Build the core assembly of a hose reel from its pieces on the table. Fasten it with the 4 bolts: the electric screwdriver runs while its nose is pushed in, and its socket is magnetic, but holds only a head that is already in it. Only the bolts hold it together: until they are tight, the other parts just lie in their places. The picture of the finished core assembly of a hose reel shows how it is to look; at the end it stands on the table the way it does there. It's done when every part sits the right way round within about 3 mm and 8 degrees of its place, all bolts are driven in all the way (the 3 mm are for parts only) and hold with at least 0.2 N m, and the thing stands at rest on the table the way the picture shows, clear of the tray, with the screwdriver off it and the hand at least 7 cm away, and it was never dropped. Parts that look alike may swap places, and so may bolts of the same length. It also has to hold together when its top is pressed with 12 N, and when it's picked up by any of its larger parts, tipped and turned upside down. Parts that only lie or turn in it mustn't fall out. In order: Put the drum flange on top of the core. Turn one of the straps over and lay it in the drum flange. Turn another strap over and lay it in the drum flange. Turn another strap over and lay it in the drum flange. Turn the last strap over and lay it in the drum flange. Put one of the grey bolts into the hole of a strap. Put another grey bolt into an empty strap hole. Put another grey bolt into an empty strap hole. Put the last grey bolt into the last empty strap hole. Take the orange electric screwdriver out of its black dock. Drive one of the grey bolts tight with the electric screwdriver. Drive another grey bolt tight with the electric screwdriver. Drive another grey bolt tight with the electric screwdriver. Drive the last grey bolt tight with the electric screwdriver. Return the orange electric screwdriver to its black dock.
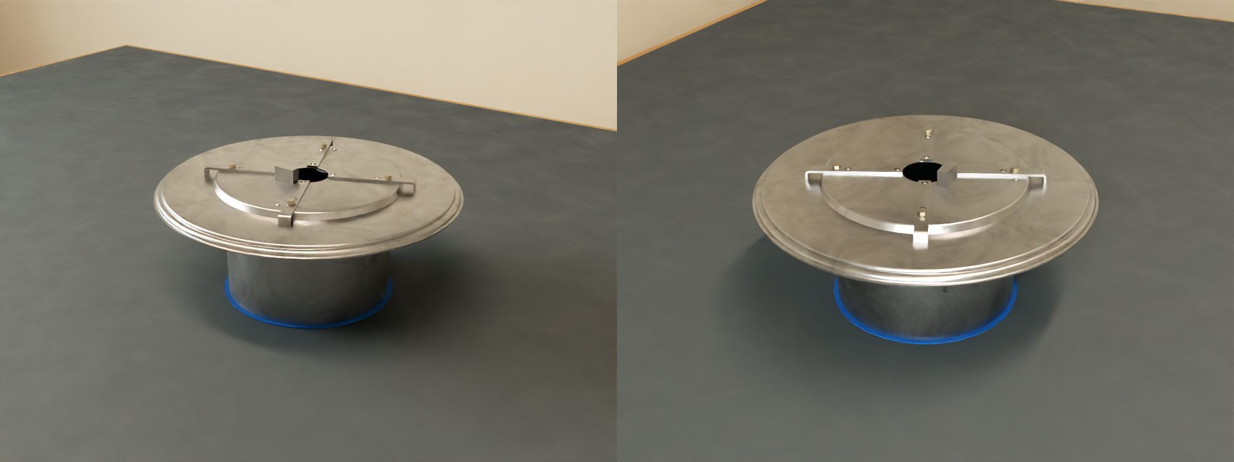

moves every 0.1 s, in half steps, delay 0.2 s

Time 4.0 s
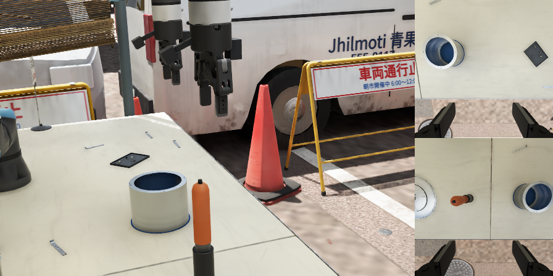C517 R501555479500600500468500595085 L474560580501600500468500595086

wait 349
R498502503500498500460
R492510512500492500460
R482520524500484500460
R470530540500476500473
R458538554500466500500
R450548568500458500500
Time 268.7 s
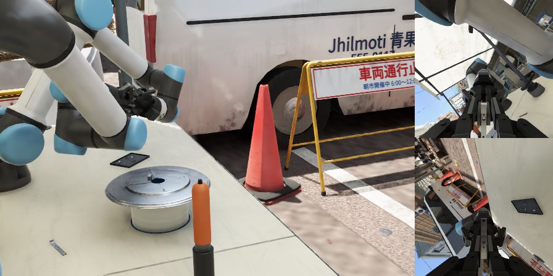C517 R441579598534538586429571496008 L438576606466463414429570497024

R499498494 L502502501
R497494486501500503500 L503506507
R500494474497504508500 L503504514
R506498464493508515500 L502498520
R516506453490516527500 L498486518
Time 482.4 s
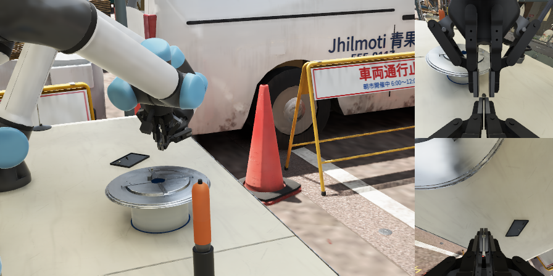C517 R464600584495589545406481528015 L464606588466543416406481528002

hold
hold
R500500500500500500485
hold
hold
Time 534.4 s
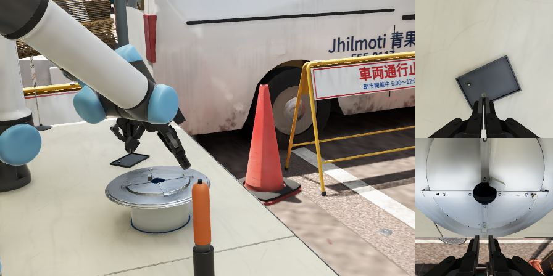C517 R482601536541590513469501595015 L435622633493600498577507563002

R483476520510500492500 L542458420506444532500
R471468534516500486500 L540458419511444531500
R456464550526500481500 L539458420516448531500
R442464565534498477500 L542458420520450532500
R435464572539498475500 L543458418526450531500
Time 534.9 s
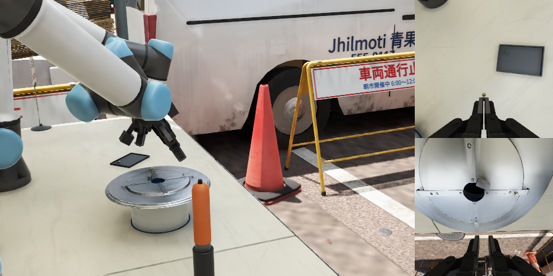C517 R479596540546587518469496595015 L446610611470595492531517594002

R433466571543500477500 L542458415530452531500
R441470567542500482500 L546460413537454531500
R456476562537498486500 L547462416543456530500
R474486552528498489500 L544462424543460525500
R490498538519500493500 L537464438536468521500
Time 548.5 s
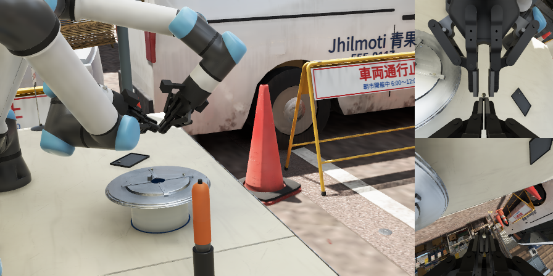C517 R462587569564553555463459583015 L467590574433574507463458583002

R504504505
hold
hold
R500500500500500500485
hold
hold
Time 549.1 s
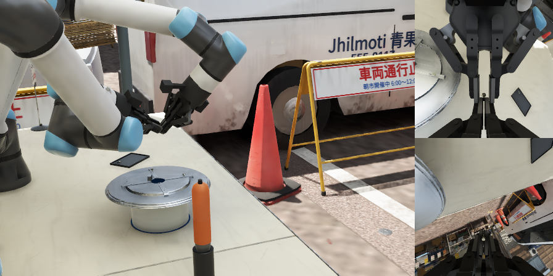C517 R463587571564553555463458583015 L467590574433574508463458583002

hold
hold
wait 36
L500500500500500500514
L500500500500500500508
hold
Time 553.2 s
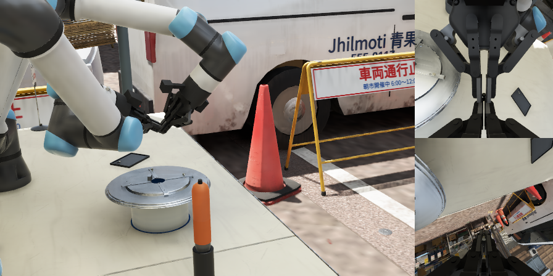C517 R463587571564553555463459583006 L467590574433574508463458583002

hold
R499500497 L502498501
R494496491 L508496503
R490492482498502503500 L513494506501496498500
R490492463494510513500 L509496515508486495500
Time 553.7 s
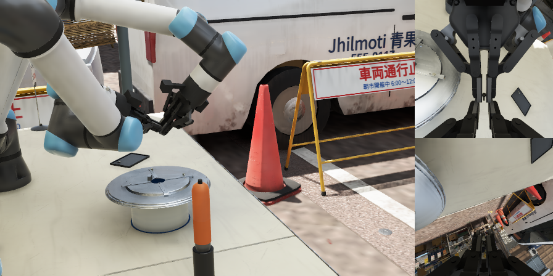C517 R463587570564553555463458583006 L467590574433574508463458583014

R497496441487516525500 L500500526515474491500
R512508418481526538500 L485506535522462488500
R522516402477534547500 L473510542526452486500
R525522397476538549500 L465512547527446484500
R525520397475542546500 L463512550530444483496
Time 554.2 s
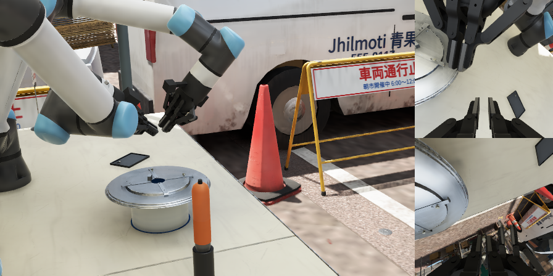C517 R462587557560567543480460590006 L468589579437578503446453569014

R524518399475544546500 L461510551531442484500
R522520402477544544500 L459508550529442485500
R522520402477544540500 L460508548527442487500
R518524412480540535500 L464512546526442488500
R514530438484530525500 L463514547525442487500
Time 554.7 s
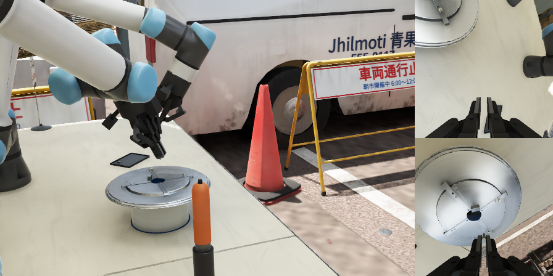C517 R469593529535594507530482594006 L457593593449586494415450516010

R508534465490518515500 L463514547525444487500
R504530486 L463516547524442489500
R504520498 L461516546523442491500
L461514546521442490500
L465512544521442490500
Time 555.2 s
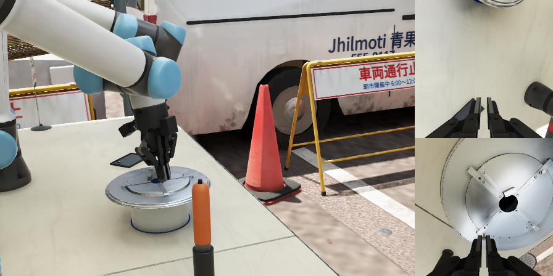C517 R472601515515598490553501585006 L446597606463592490418463456010

R500500500 L464516541520442491500
L465522540519442493500
L467528541517440492500
L466532542518438490500
L466534542518436490500
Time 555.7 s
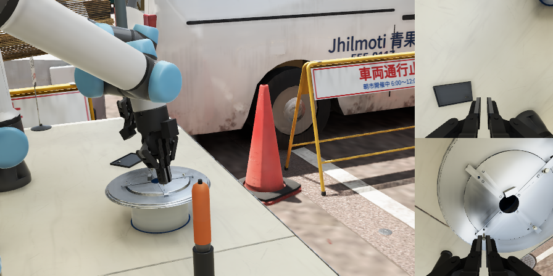C517 R472602515515598490553501585006 L436602618477597490455480413010

L469534542515436491500
L470536536514436490500
L475540529514438490500
L482548524514442490500
L489556521511448490500
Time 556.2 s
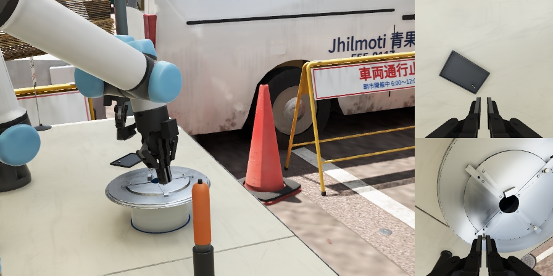C517 R472602515515598490553501585006 L427611629491599494514495401010

L493556515509462494500
L496548507505476496500
L499536502504488498500
L500522500
hold
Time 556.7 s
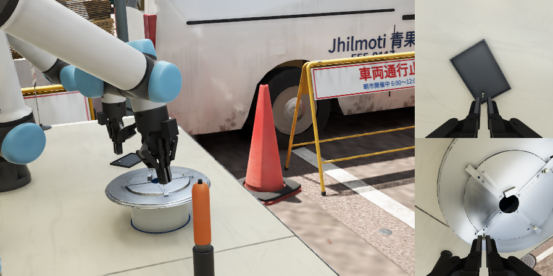C517 R472602515515598490553501585006 L424625634500600500553500415010

L500502500500500500500
L500500500
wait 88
R499504502
R501508503
R502510501
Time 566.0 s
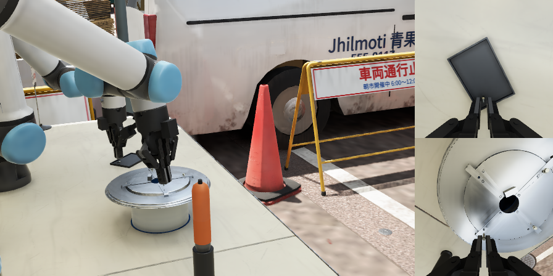C517 R472602515515598490553501585006 L424628634500600501555500416010

R500510500
hold
R498504499
hold
R501504498
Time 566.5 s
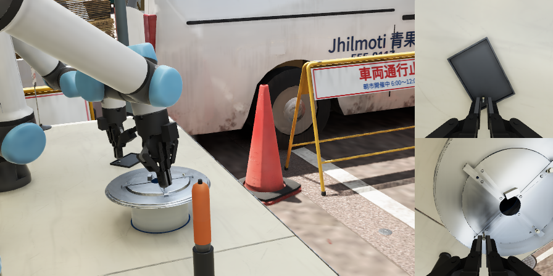C517 R472604515515598490553501585006 L424628634500600501555500416010

hold
R502502501
hold
hold
R500502500
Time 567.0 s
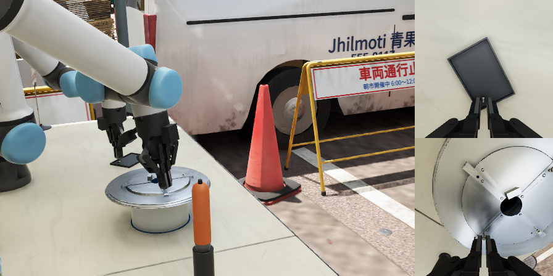C517 R473605515515598490553501585006 L424628634500600501555500416010

R498502499
hold
hold
hold
hold
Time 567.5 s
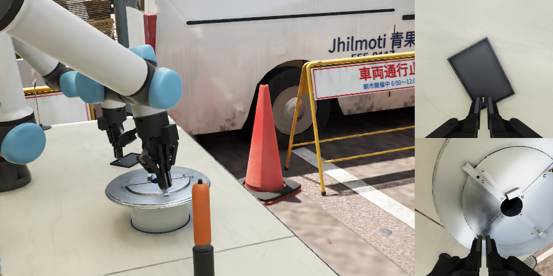C517 R472605515515598490553501585006 L424628634500600501555500416010

hold
R502502501
R502504501
R500504500
R499504502
hold
R500502500
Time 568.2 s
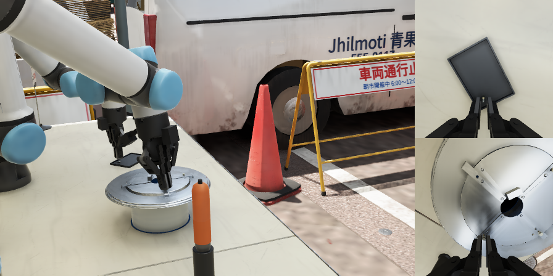C517 R473606515515598490553501585006 L424628634500600501555500416010

R500502500500500500500
hold
hold
hold
hold
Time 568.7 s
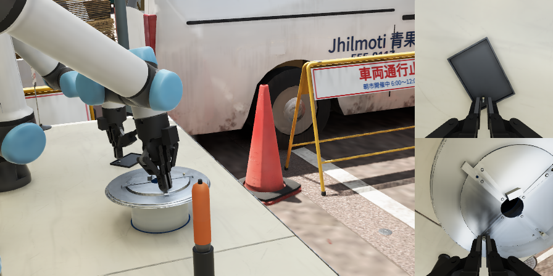C517 R472606515515598490553501585006 L424628634500600501555500416010

hold
hold
hold
R500502500500500500514
R500502500500500500509
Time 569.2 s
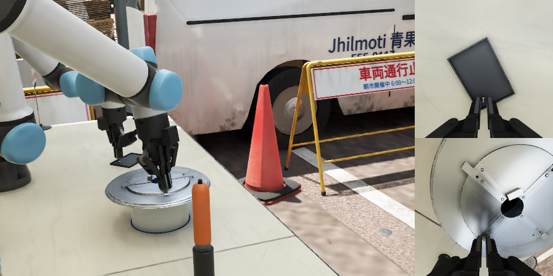C517 R472606515515598490553501585006 L424628634500600501555500416010

hold
R500496500
R500492500
R501486498
R499480497
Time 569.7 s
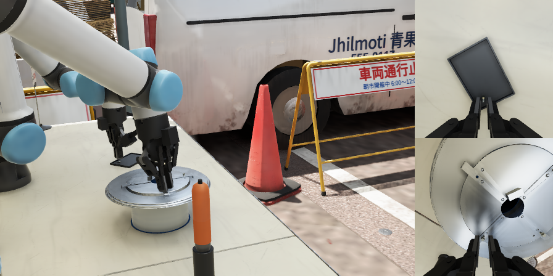C517 R472606515515598490553501585015 L424628634500600501555500416010

R499480497
R500486500
R500492500
hold
hold
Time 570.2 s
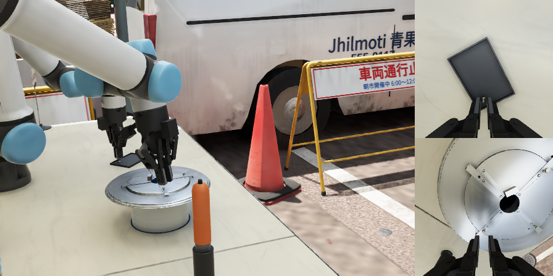C517 R472602515515598490553501585015 L424628634500600501555500416010

hold
hold
hold
hold
hold
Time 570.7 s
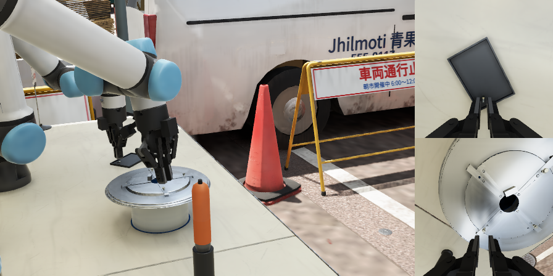C517 R472601515515598490553501585015 L424628634500600501555500416010

hold
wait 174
L500502500
L500506500500502500500
L502508501500504500500
L502508501500506500500
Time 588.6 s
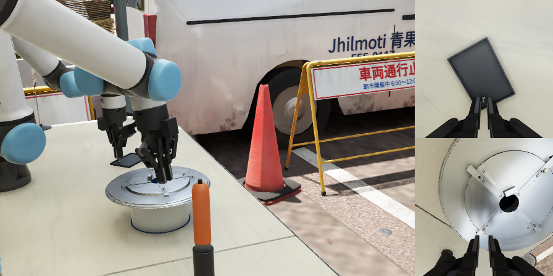C517 R472601515515598490553501585015 L424628634500600501555500416010

L500506500500506500500
L499506502500504500500
L499508502500504500500
L500510500
L500508500
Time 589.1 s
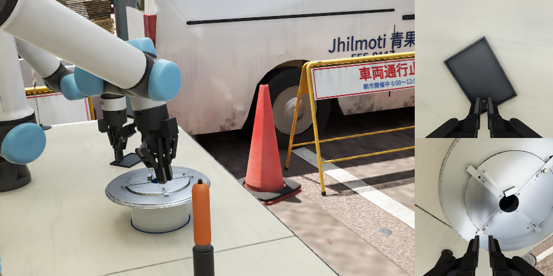C517 R472601515515598490553501585015 L424630634500600501551500414010

L499506502
L499506502
L500500500
hold
hold
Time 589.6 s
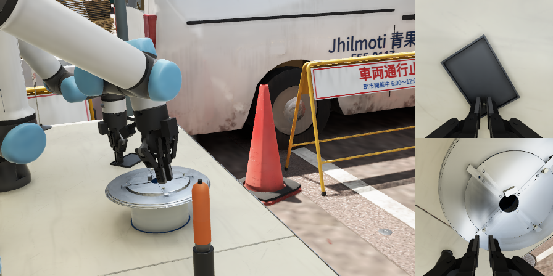C517 R472601515515598490553501585015 L424632635500600501550500413010

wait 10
L500500500500500500490
hold
hold
hold
hold
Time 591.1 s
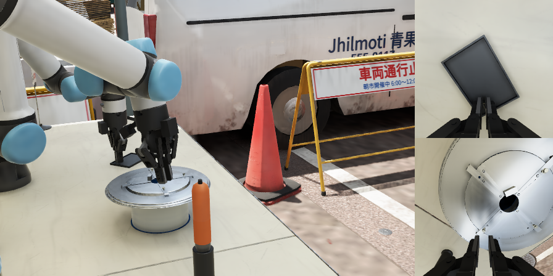C517 R472601515515598490553501585015 L424631635500600501550501413006

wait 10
L502500501500504500500
L503500502500508500500
L510500504500520500500
L515498502500532500500
L517498504500536500500
L517500504500534500500
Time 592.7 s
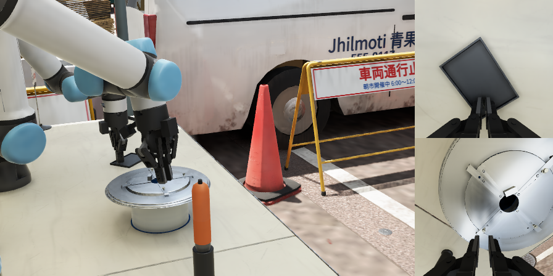C517 R472601515515598490553501585015 L425631635500600501543501410005

L512502503500524500500
L506502502500514500500
hold
L500500500499500497514
L500500500498500499504
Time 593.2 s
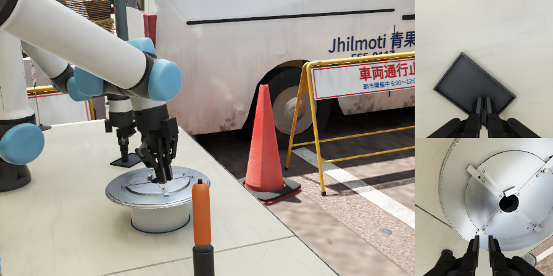C517 R472601515515598490553501585015 L428631636500600501518501402005

L500500500500500500500
hold
hold
L499496502
L497492501
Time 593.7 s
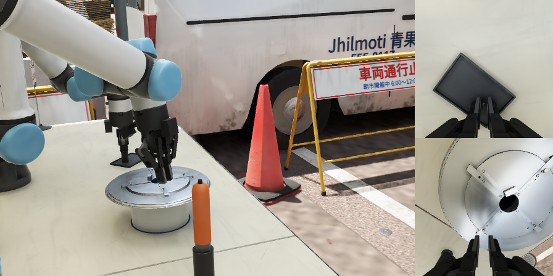C517 R472601515515598490553501585015 L428631636501600501518500402010

L491488499
L485486498
L483488496
L486494496
hold
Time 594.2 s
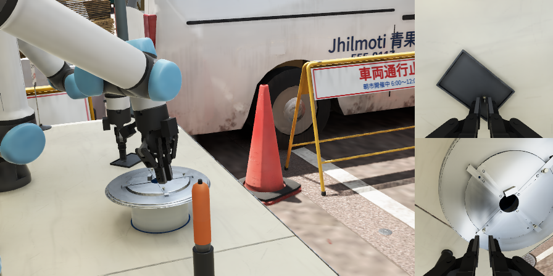C517 R472601515515598490553501585015 L426629636501600501518501402010

hold
hold
hold
hold
hold
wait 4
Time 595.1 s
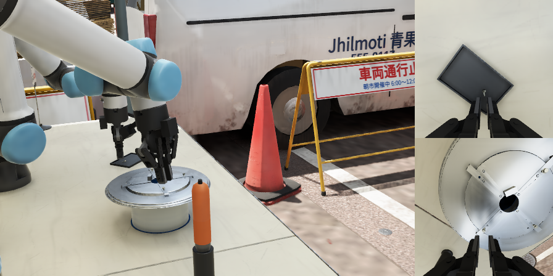C517 R472601515515598490553501585015 L425628635501600501518501402010

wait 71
L498502499
L498506499500496500500
L498508499500494500500
L499508497500494500500
L499508497500494500500
L501510498
L502510501
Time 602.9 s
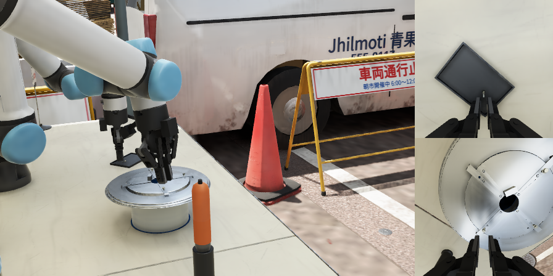C517 R472601515515598490553501585015 L424630635501600501522500402010

L500508500
hold
L500504500
L499506502
L499506502
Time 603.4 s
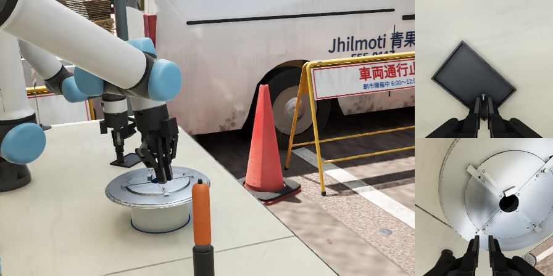C517 R472601515515598490553501585015 L425632635501600501523501403010

L500500500
hold
hold
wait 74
L499500502500500500490
hold
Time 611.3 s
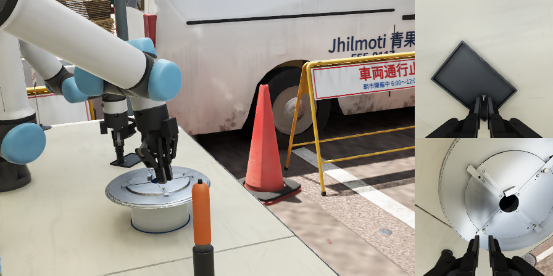C517 R472601515515598490553501585015 L425632635501600501523500403010

hold
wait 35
R499494502500498500500 L501492498
R497486505502494501500 L500482496500502500500
R490480512503484502500 L500472486494510501500
R481480519504470505500 L498466473488518500500
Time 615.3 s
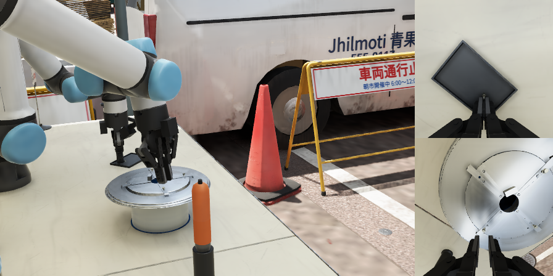C517 R472601515515598490552501585015 L424631635501600501523500403002

R467484526506454506500 L497466453479532499500
R457488534506444506500 L495470433472544496500
R454488539508436505500 L499474423467550493500
R455488538510434506500 L503476421463552491500
R455490538511434505500 L502478418463552488500
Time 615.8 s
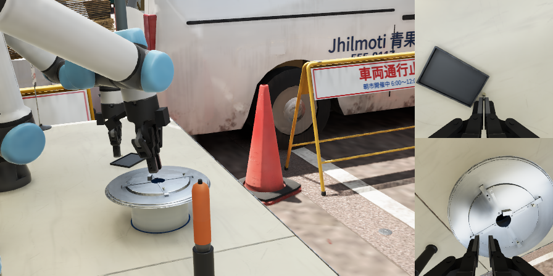C517 R465596521513599499521499598015 L424623625501599487499487401002

R453490536511436502500 L499478419462550485500
R453490536512438500500 L496476424463546484500
R455490538513438499500 L498474425464542479500
R459492538513440499500 L499474423461542475500
R456492539514438497500 L498474421461542473500
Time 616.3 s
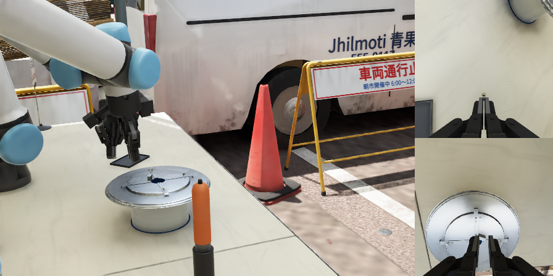C517 R452593531506599514460490591015 L424617603499590457451462421002

R457494537515438495500 L498474421460538470500
R457492537514440492500 L501472420459536464500
R455490538515438491500 L502474423459532460500
R453488536518436490500 L502476426460528458500
R455490538518438490500 L501478427461524456500
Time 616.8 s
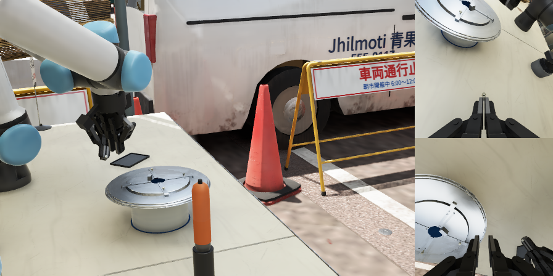C517 R440591542498596527415484551015 L424610581499571429417460462002

R459494538518446490500 L502480433466518460500
R467506533514458492500 L503484450474512469500
R475516529510470495500 L503490469482506479500
R486520522507484497500 L500496486490502489500
R495518511 L499498494
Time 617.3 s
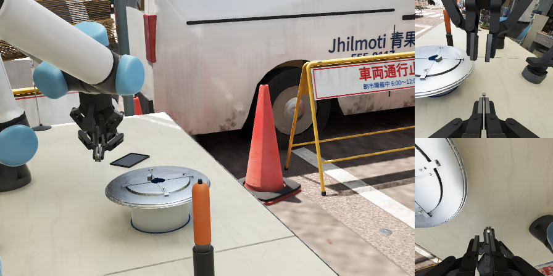C517 R428589552489592539401489498015 L424604563504546411401487489002

hold
R500504500
R500500500500500500500
hold
hold
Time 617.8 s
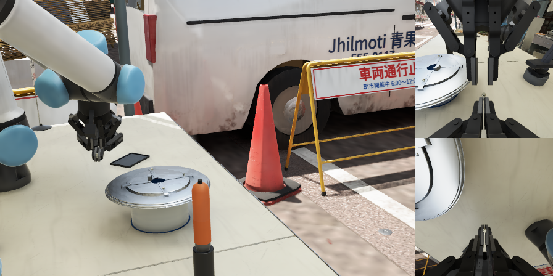C517 R426593555488591540401491491015 L424603561505542409401491491002

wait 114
R499504502
R498508503
R498514506
R497518508
R496520510
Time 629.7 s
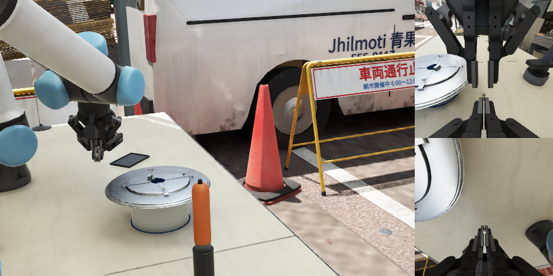C517 R426594555488591540401491491015 L424603561505542409401491491002

R496518507
R497512505
R498506503
hold
R500502500
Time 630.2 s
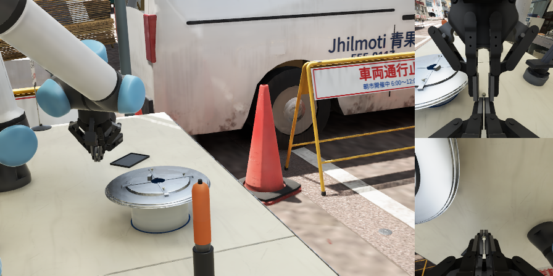C517 R425598557488591540401491491015 L424603561505542409401491491002

R500502500500500500485
hold
hold
hold
hold
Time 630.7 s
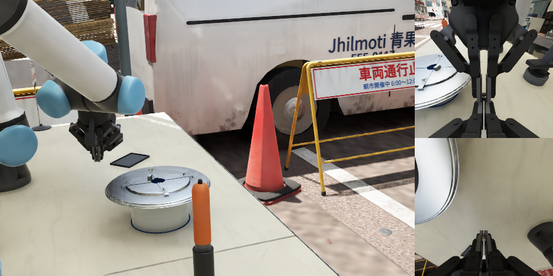C517 R425598557488591540401491491006 L424603561505542409401491490002

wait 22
L500500500500500500514
L500500500500500500508
hold
hold
R501498498 L501500503
R503490495500498500500 L498498511
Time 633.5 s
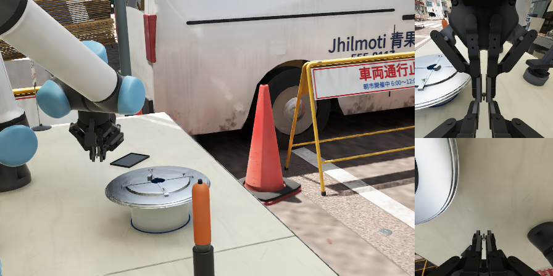C517 R425599557488591540401491491005 L424604561505542409401491490014

R508484488498494499500 L496492521
R515482476496486495500 L494480536
R524482463495474490500 L490468548
R535490453492458486500 L487456554
R542496449489448484500 L489452550
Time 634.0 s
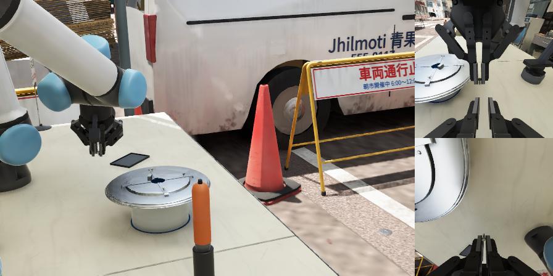C517 R428595553487592538402493483005 L423600567505542410401492490014

R544500445488442485500 L495460537
R545502441489438488500 L499474523
R545506441489436491500 L501488510
R545506444491434492500
R543506447492438495500
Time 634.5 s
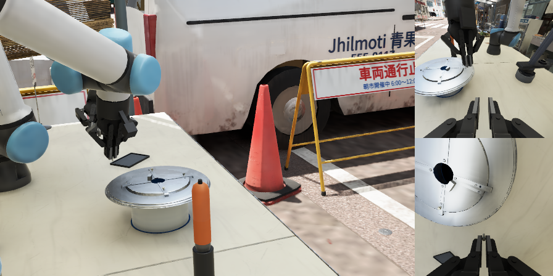C517 R439595538483596523423502436005 L421591577506543410401492490014

R538510455494450498500
R528522468496464500500
R517530480497478501500
R508528491
R501518498
